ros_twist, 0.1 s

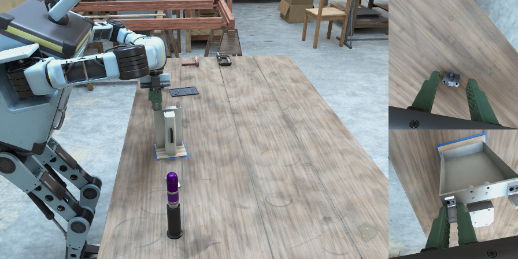R 437 -57 194, 5 -34 -94, 99 15 -1, 12. L 392 326 46, -14 -9 -99, -54 84 0, 40. Base. Camera 533 -1383 831, 3 87 -49, 100 -4 -1

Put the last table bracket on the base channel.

right_twist: {linear: {x: 0.000, y: 0.000, z: 0.000}, angular: {x: 0.00, y: 0.00, z: 0.00}}
right_gripper: {position: 0.027}
left_twist: {linear: {x: 0.000, y: 0.000, z: 0.000}, angular: {x: 0.00, y: 0.00, z: 0.00}}
left_gripper: {position: 0.040}
cmd_vel: {linear: {x: 0.000, y: 0.000}, angular: {z: 0.00}}
